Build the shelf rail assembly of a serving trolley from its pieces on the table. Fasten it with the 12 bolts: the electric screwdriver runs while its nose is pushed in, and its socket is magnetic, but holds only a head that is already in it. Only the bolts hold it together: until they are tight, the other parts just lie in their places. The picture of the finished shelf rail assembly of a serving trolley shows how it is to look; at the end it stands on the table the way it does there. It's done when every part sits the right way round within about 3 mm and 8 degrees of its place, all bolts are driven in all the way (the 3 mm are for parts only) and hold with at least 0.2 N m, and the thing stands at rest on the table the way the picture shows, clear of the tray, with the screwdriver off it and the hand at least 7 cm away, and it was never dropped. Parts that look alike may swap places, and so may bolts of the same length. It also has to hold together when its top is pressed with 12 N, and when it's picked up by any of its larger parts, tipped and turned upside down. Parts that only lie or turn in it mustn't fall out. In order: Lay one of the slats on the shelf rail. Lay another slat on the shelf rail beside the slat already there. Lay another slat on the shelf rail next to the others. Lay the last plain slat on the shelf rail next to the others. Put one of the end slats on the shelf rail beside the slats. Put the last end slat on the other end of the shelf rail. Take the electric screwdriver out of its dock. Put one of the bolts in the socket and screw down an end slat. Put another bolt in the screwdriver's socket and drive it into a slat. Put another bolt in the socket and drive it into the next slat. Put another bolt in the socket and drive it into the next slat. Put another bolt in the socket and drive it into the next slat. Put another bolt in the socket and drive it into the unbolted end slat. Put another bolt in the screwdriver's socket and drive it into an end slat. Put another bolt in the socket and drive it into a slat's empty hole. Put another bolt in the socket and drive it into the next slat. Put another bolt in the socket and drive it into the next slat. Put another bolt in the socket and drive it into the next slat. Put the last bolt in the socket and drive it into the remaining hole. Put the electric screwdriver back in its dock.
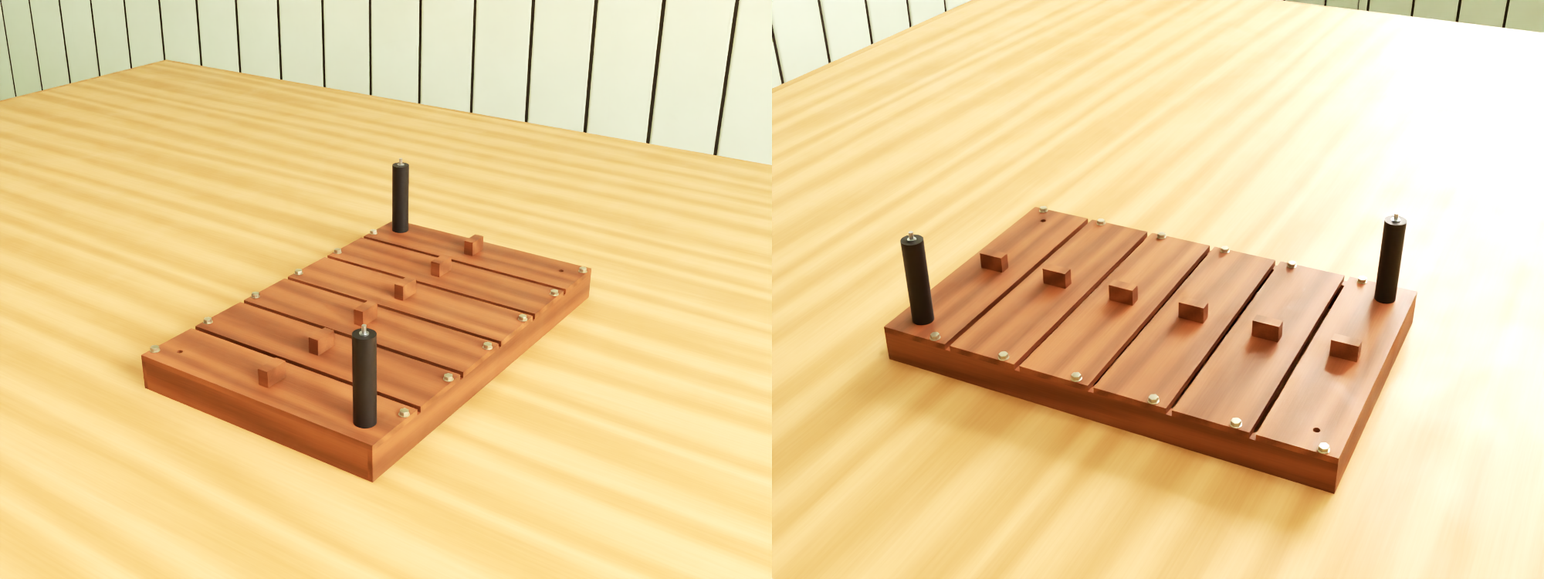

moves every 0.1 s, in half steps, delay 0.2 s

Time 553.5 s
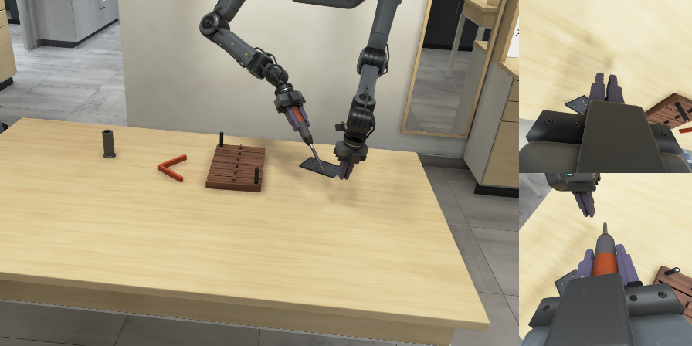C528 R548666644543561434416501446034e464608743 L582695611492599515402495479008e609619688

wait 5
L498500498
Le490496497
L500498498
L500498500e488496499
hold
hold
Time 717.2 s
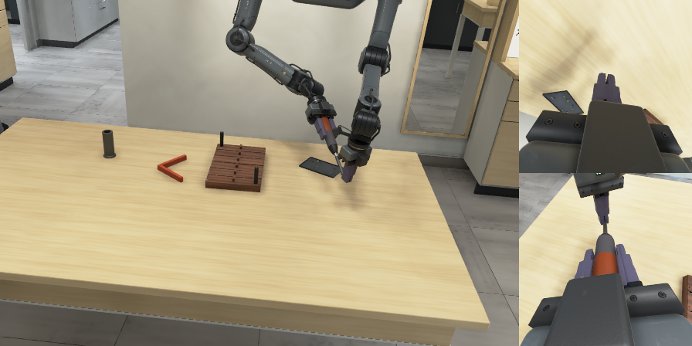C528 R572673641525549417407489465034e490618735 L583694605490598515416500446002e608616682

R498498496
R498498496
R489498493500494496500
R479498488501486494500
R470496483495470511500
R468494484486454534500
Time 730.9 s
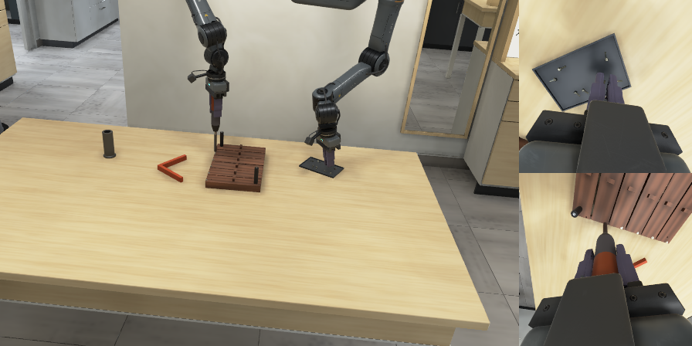C528 R470673681500600500540500408034e436557727 L580713668519598509541500409008e619627722

hold
R500504500
R500506500
hold
R500502500
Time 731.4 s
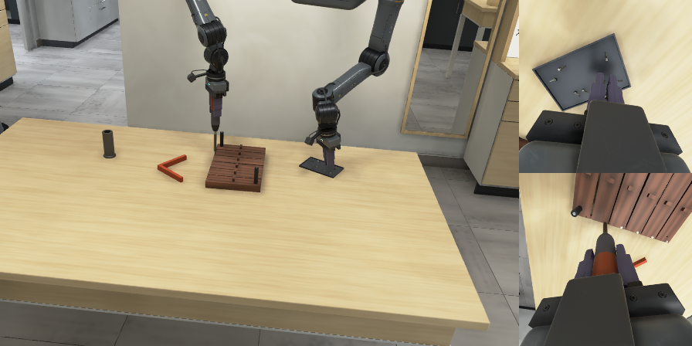C528 R470673681500600500540500408034e436557727 L580713668519598509541500409008e619626722

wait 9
R500496500
R500492502
hold
hold
R500500498
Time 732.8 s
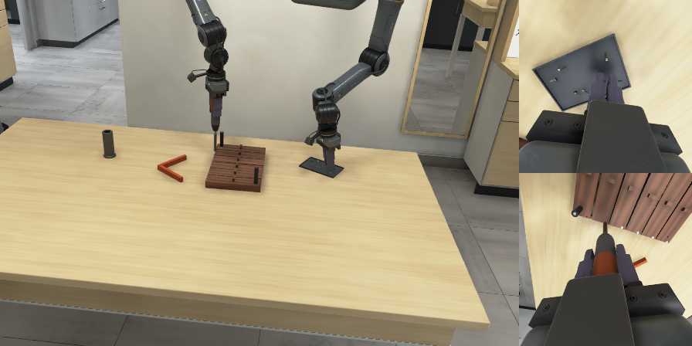C528 R470672681500600500540500408034e436557727 L580713668519598509541500409008e619627722

R500502500
R500504500
R500504500
hold
hold
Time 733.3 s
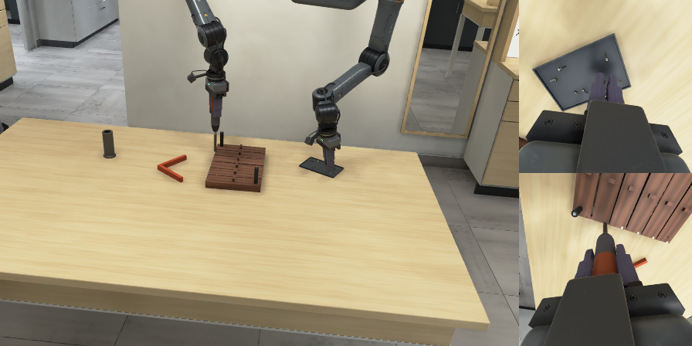C528 R470673681500600501540500408034e436557727 L579713668519598509541500409008e619626722

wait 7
R500498500
R500494500
R502492500
R502494498
R500498496
R498502498e503496494
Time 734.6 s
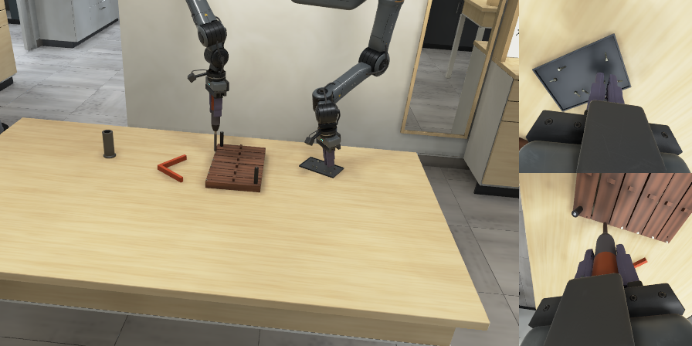C528 R470672681500600500540500408034e436557727 L580713668519598509541500409008e619627722

R498504500
R500504500
hold
hold
hold
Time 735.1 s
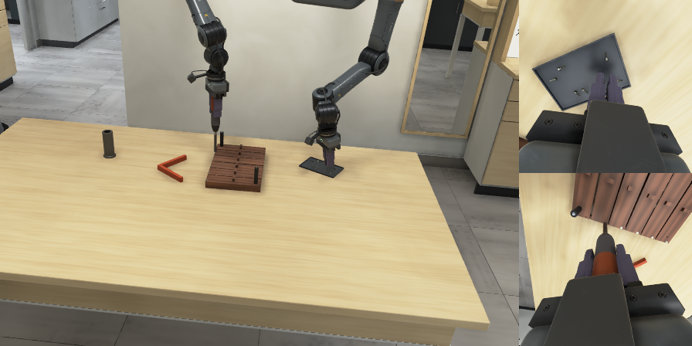C528 R470673680500600500540500408034e436556726 L579713667519598509541500409008e619626722

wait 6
R500498500
R498492500
R500490500
R500492500
R500498500
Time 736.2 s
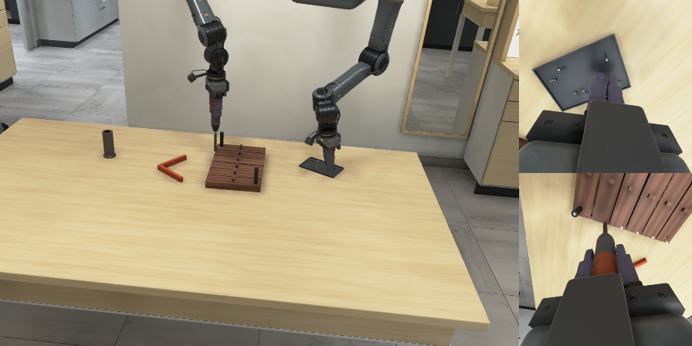C528 R470672681500600500540500408034e436556727 L580713668519598509541500409008e619626722

R500502500
R500504500
R500504500
R500502500
hold
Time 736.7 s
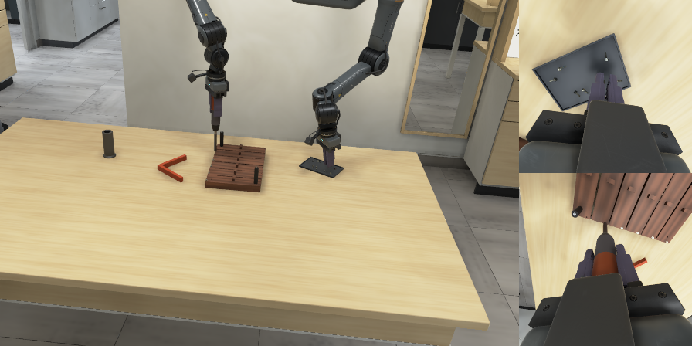C528 R470673681500600500540500408034e436556727 L580713668519598509541500409008e619626722

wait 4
R500498498
hold
hold
R500498500
R500500500
R500502500
R498504500
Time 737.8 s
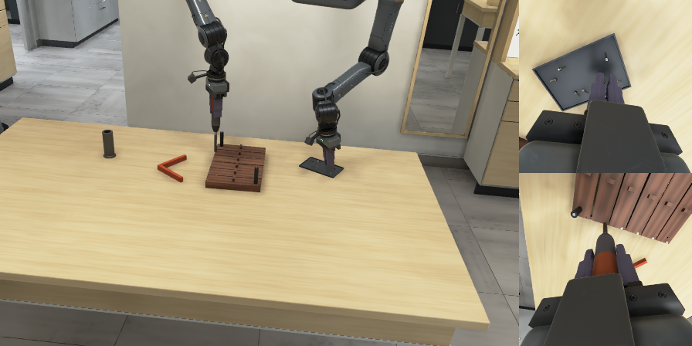C528 R470673681500600500540500408034e436557726 L580713668519598509541500409008e619626722

R498504500
R498502500
R496498500
hold
R500500498
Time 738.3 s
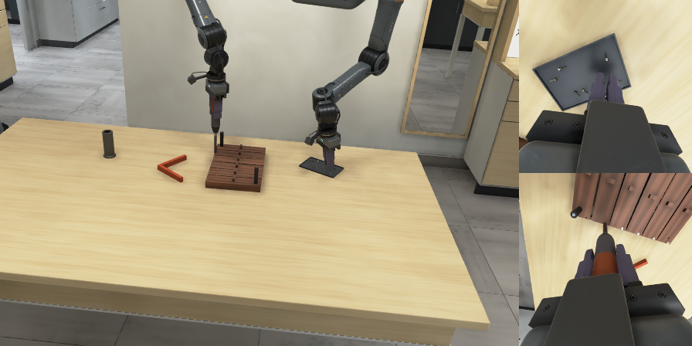C528 R470675681500600500540500408034e437557726 L580713668519598509541500409008e619626722

R502500496
R504500498
R504500502
R504500504
R502500504
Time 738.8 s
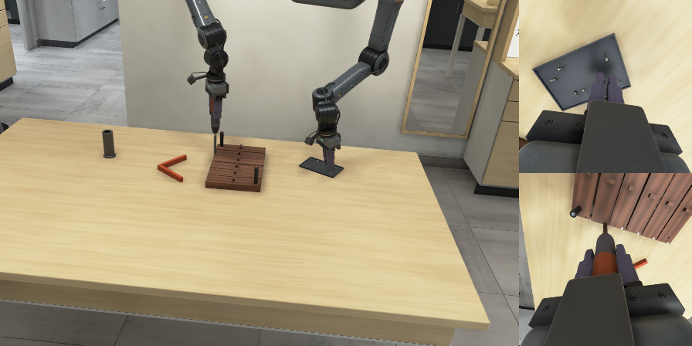C528 R470675680500600500540500408034e437557726 L579713667519598509541500409008e619626722

R498500504
R496500504
R496500502
R496498498
hold
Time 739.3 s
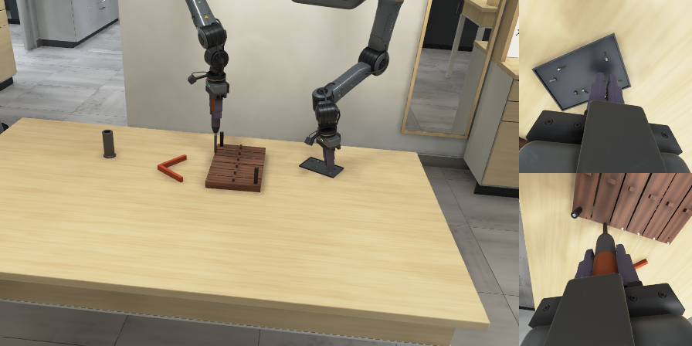C528 R470675681500600500540500408034e436557727 L580713668519598509541500409008e619626722

R498498498
R502498498
hold
R504498500
R504498500
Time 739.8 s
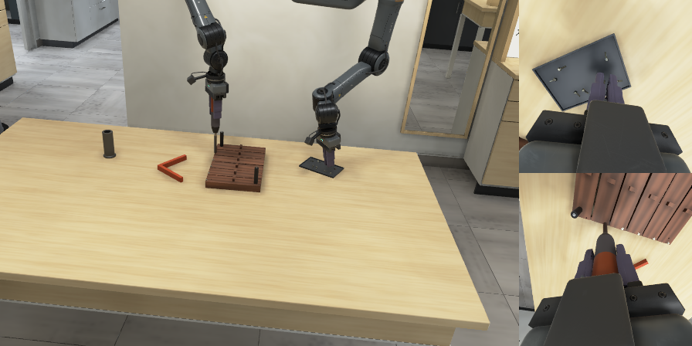C528 R470675681501600500540500408034e436557727 L580713668519598509541500409008e619626722

R504498502
R504498502
hold
hold
hold
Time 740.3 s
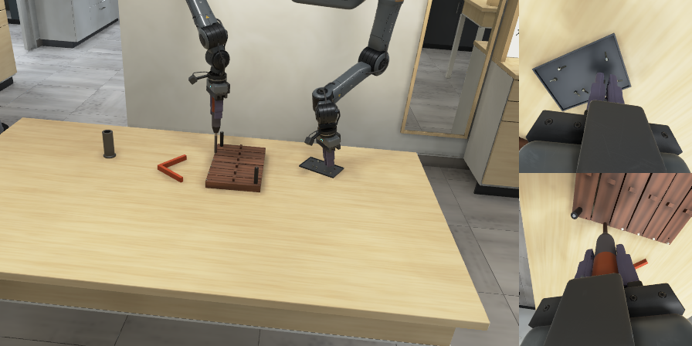C528 R471675681499600500540500408034e437557726 L579713668519598509541500409008e619626722

hold
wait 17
R500496498
hold
R496496498
hold
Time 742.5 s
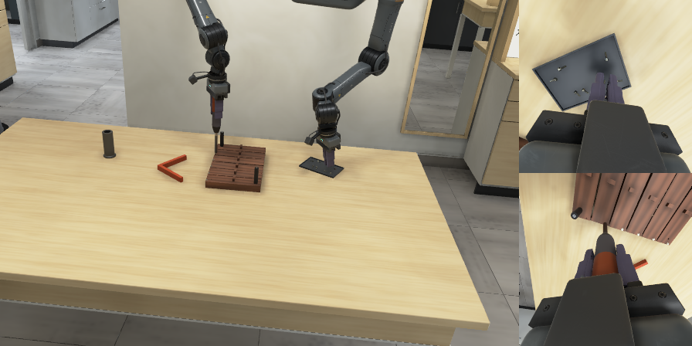C528 R471674681500600500540500408034e437557726 L580713668519598509541500409008e619626722

R498498498
R500500498
R500502500
R502502500
hold
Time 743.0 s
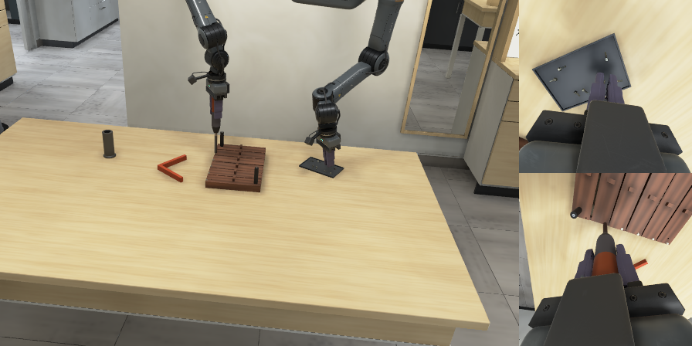C528 R471675681500600500540500408034e437557726 L580713668519598509541500409008e619626722

hold
R502502502
R500502504
R499502506
R496502504
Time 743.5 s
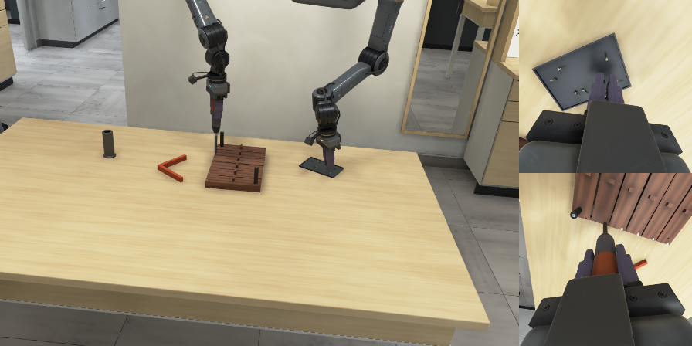C528 R471675681500600500540500408034e437558726 L579713667519598509541500409008e619626722

R496502502
R498502498
R500500496
R500500496
R500500496
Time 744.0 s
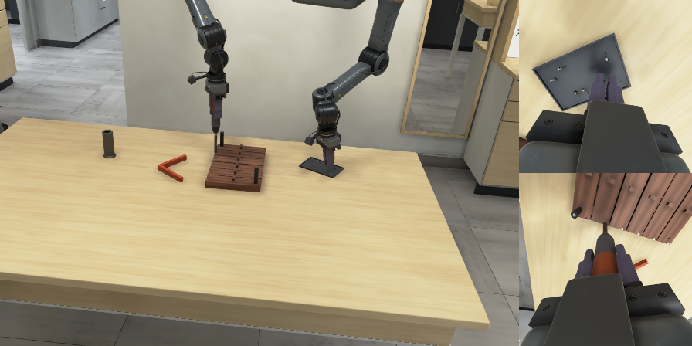C528 R470675681501600500540500408034e436558727 L579713668519598509541500409008e619626722

R502500498
hold
R502500500
R500500502
R498500502
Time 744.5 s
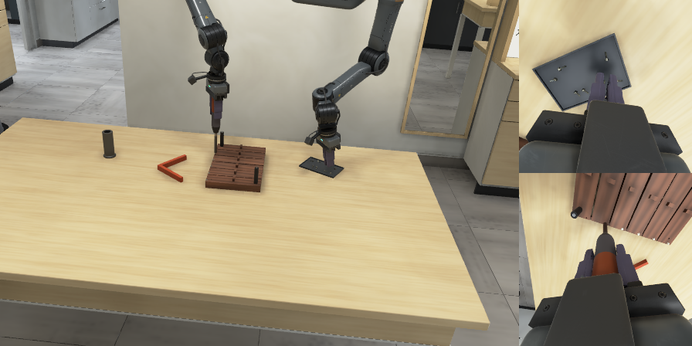C528 R471675681500600501540501408034e437558726 L579713668519598509541500409008e619626722

R496500504
hold
R496500504
hold
R498500502
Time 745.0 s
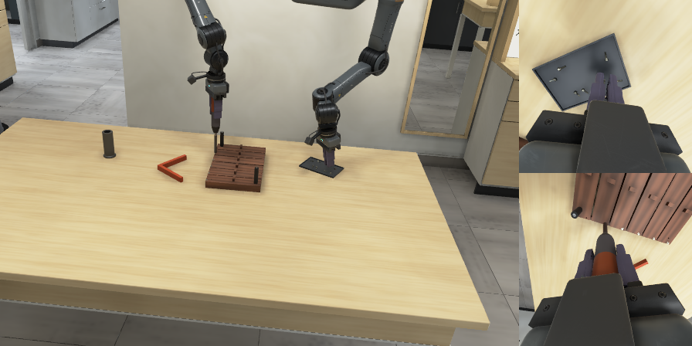C528 R470675681501600500540499408034e436558728 L580713667519598509541500409008e619626722

hold
hold
hold
hold
hold
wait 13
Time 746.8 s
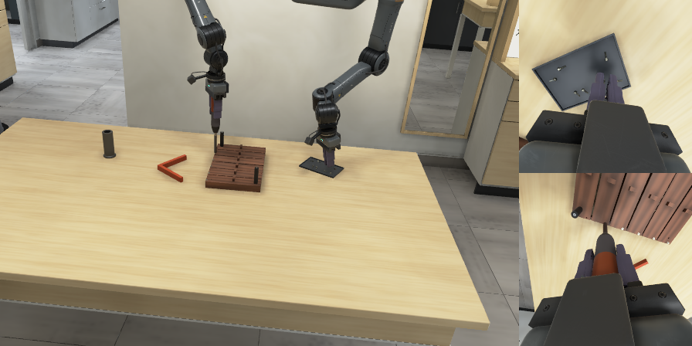C528 R470675682501600499540499408034e436557728 L580713667519598509541500409008e619626722

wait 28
L500502500
R500502500 L500506500
R500504500 L498510500500502500500
R500506500 L498516500500504500500
R502508500 L500520500500504500500
R502508500 L500520500500504500500
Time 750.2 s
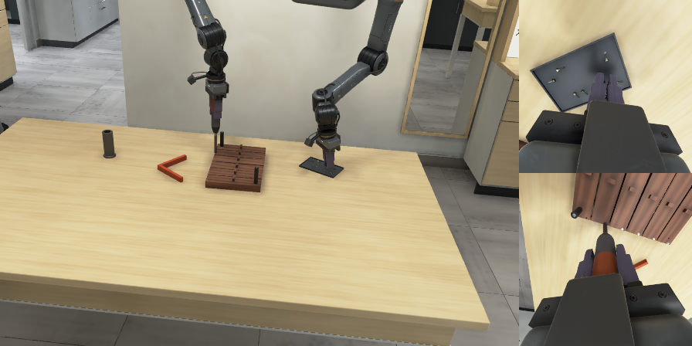C528 R470675681501600500540499408034e436558728 L579715667519598509540500408008e618626723

L502516500
R500506502 L502510500
hold
R498506500
L502502502500500500492
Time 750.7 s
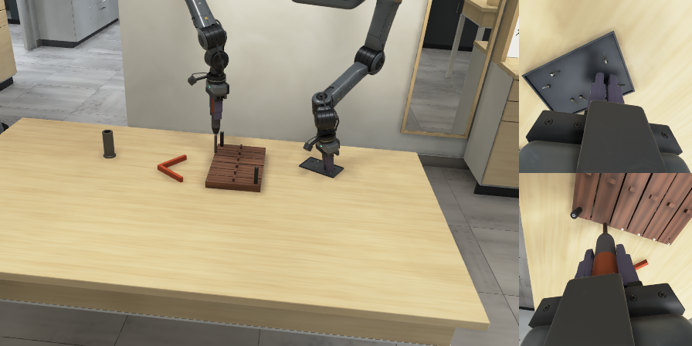C528 R471676681500600500540500408034e437558727 L579719667519598508538500407008e615626723

R500506502
hold
R500506502
hold
hold
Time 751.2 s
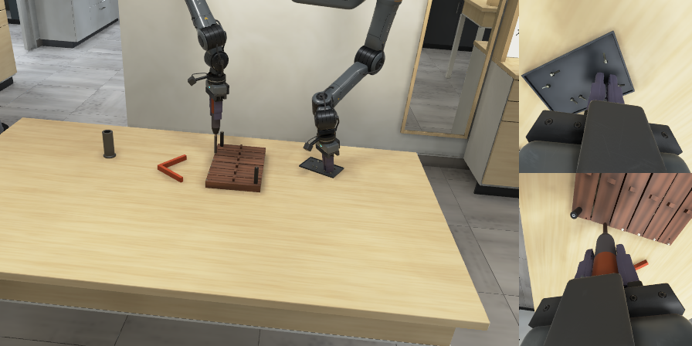C528 R470676681500600500540500408034e437558727 L580719667519598508538500407003e615626723

hold
hold
R500506500
hold
R500506500
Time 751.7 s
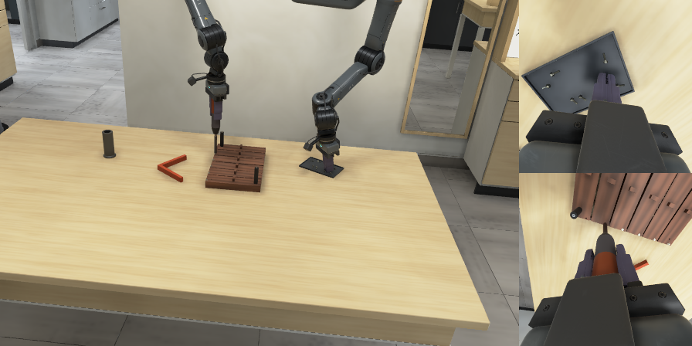C528 R470676681500600500540500408034e437558727 L580719667519598508538500407002e615626723

hold
R500506500
hold
hold
R502506502
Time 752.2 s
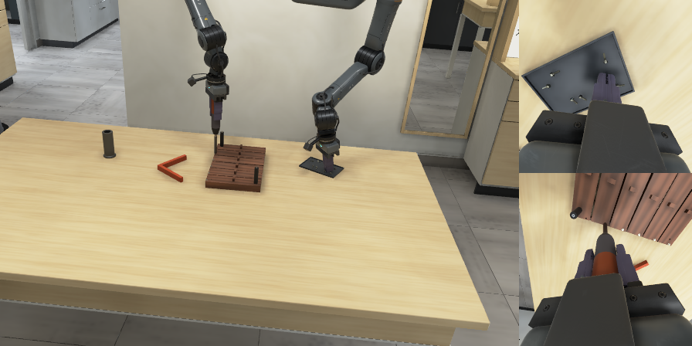C528 R470676681501600501540500408034e437559726 L580719667519598508538500407002e615626723

hold
hold
hold
R500506502
hold
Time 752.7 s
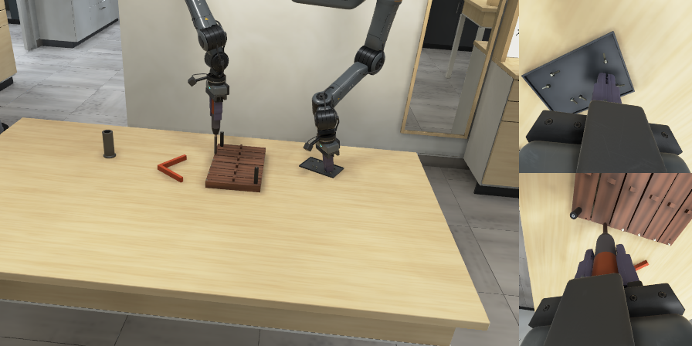C528 R471676681500600500540500408034e437559726 L580719667519598508538500407002e615626723

R500508502
hold
hold
hold
hold
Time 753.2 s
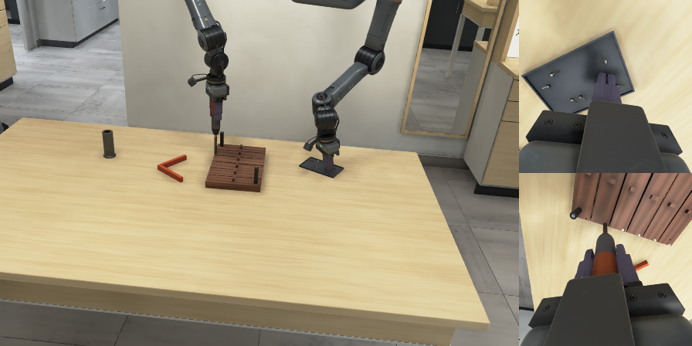C528 R470677681500600500540500408034e437559726 L580719667519598508538500407002e615626723

hold
hold
R500506500
hold
hold
